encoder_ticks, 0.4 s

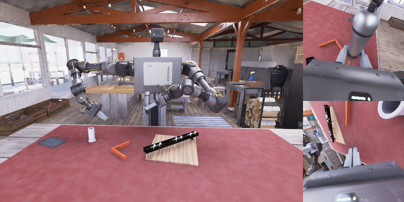R joints 75 108 -118 128 -24 24 -58, 238 -385 134, 27 75 -61, -20 -58 -79, 2. L joints 53 18 -62 129 -58 -20 -101, 334 -100 235, -7 -88 -48, -100 8 0, 35. Torso joints 739. Base. Camera 1359 -188 527, -96 11 -24, 11 99 0
2897,3275,701,3507,1774,2324,1387,2,2651,2255,1341,3517,1391,1826,902,35,739,0,0,2048

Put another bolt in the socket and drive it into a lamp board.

2831,3151,572,3490,2020,2315,1027,0,2645,2183,1311,3503,1387,1759,917,0,744,0,0,2048
